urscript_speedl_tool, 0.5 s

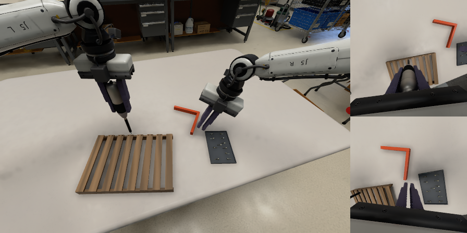R 106 437 345, -30 96 1, 89 28 -35, 10. L -176 324 330, 0 100 -4, 100 0 -2, 36. Base. Head 1 48. Camera 516, 0 74 67, 100 0 0

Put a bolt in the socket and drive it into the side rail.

speedl(in_tool([0.020, 0.084, -0.001, -0.24, 0.21, 1.24]), a=5) # right
rq_move(236) # right
speedl(in_tool([0.000, 0.000, 0.000, 0.00, 0.00, 0.00]), a=5) # left
rq_move(203) # left
set_base([0.000, 0.000, 0.000])
set_head([0.00, 0.00])
